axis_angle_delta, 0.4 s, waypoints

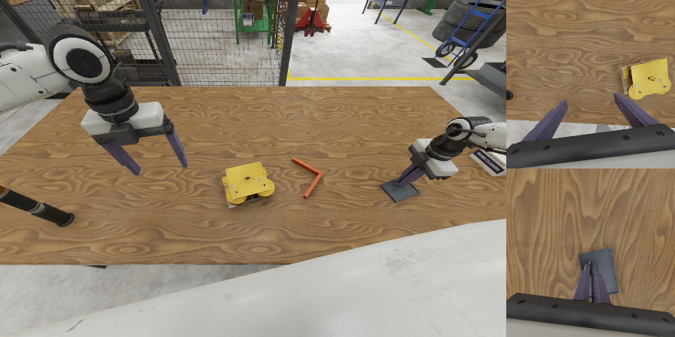R 359 -628 15, -1 -4 -100, -98 22 0, 6. L 459 166 209, 0 0 -100, 0 -100 0, 110. Base. Head -12 54. Camera 142 -15 571, 58 -12 -81, -21 -98 0

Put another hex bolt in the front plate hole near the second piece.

right position: 0.0 0.2 0.7; rotation: 0.45 -0.66 0.60 0.9; gripper: 0.0
base: 0.0 0.0 0.0
